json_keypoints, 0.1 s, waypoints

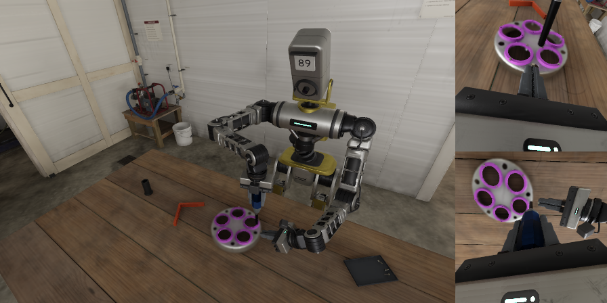R 475 -36 236, 0 0 -100, -25 97 0, 33. L 480 1 76, -3 -89 -46, -100 3 -1, 2. Base. Camera 1021 246 854, -68 -50 -54, -55 83 -7
{"right": {"points": [475.6, -35.8, 356.2, 482.0, -62.0, 236.3, 468.8, -10.4, 236.1]}, "left": {"points": [483.5, 107.8, 130.9, 469.6, 1.4, 76.2, 491.3, 0.7, 76.3]}, "base": [0.0, 0.0, 0.000]}

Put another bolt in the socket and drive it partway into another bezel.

{"right": {"points": [483.3, -4.4, 352.2, 488.7, -25.5, 232.2, 477.7, 16.4, 232.2]}, "left": {"points": [483.5, 119.2, 108.6, 469.8, 5.8, 70.2, 490.0, 5.2, 70.2]}, "base": [-0.1, 0.0, 0.000]}
